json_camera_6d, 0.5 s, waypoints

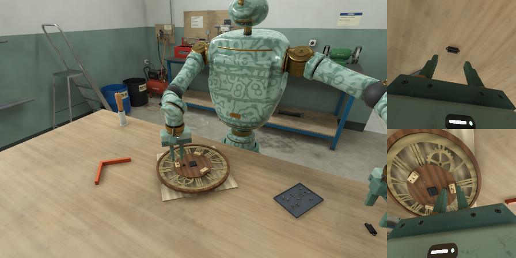R -64 111 800, 1 86 50, -97 13 -19, 22. L 534 242 588, 1 87 49, -18 48 -86, 62. Base. Camera 578, -1 -87 -49
{"right": {"position": [-0.064, 0.111, 0.800], "rotation": [0.224, 0.486, -0.845, -0.974, 0.125, -0.186], "gripper": 0.022}, "left": {"position": [0.534, 0.242, 0.588], "rotation": [0.984, 0.075, -0.160, -0.176, 0.482, -0.858], "gripper": 0.062}, "base": [0.000, 0.000, 0.000]}

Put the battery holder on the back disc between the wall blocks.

{"right": {"position": [-0.064, 0.111, 0.800], "rotation": [0.223, 0.491, -0.842, -0.975, 0.121, -0.188], "gripper": 0.022}, "left": {"position": [0.540, 0.260, 0.596], "rotation": [0.986, 0.070, -0.149, -0.164, 0.477, -0.864], "gripper": 0.052}, "base": [0.000, 0.000, 0.000]}
